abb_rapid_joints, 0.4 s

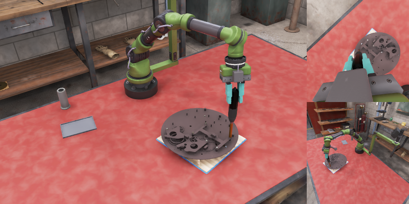R joints -5 41 14 50 -47 96 16, 566 90 242, 21 -10 -97, -46 -89 -1, 28. Camera 1238 -579 917, -72 37 -59, 50 87 -6
MoveAbsJ [-5.4,41.3,14.2,50.4,-46.9,95.5,15.6], vmax, fine, tool0;
g_MoveTo 28.4;

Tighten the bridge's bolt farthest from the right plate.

MoveAbsJ [-5.2,41.1,14.4,51.8,-46.5,94.0,16.6], vmax, fine, tool0;
g_MoveTo 0.0;
